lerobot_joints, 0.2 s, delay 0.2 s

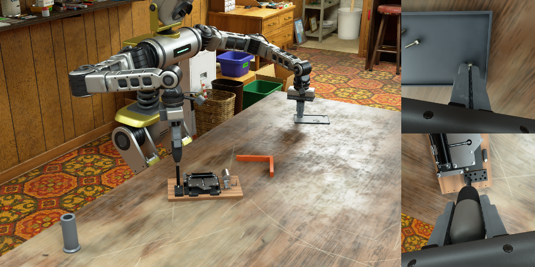R joints 105 86 -98 107 -85 94 -18, 370 -424 184, 3 4 -100, 64 -77 -1, 32. L joints 57 65 -69 88 -105 81 -57, 443 403 15, 0 3 -100, -98 -20 0, 2. Torso joints 356. Base. Camera 1278 -1694 853, -50 78 -38, 84 53 -2
{"right_j1.pos": 105.2, "right_j2.pos": 85.8, "right_j3.pos": -97.8, "right_j4.pos": 107.3, "right_j5.pos": -85.4, "right_j6.pos": 94.2, "right_j7.pos": -18.1, "right_grip.pos": 29, "left_j1.pos": 56.9, "left_j2.pos": 64.6, "left_j3.pos": -69.0, "left_j4.pos": 87.8, "left_j5.pos": -104.9, "left_j6.pos": 81.3, "left_j7.pos": -56.6, "left_grip.pos": 2, "t1.pos": 355.9, "forward.pos": 0.0, "left.pos": 0.0, "turn_left.pos": 0.0}

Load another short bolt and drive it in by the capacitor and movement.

{"right_j1.pos": 104.9, "right_j2.pos": 85.6, "right_j3.pos": -97.8, "right_j4.pos": 107.3, "right_j5.pos": -85.6, "right_j6.pos": 93.9, "right_j7.pos": -17.8, "right_grip.pos": 0, "left_j1.pos": 56.8, "left_j2.pos": 64.5, "left_j3.pos": -69.0, "left_j4.pos": 87.7, "left_j5.pos": -105.0, "left_j6.pos": 81.2, "left_j7.pos": -56.6, "left_grip.pos": 0, "t1.pos": 355.7, "forward.pos": 0.0, "left.pos": 0.0, "turn_left.pos": 0.0}
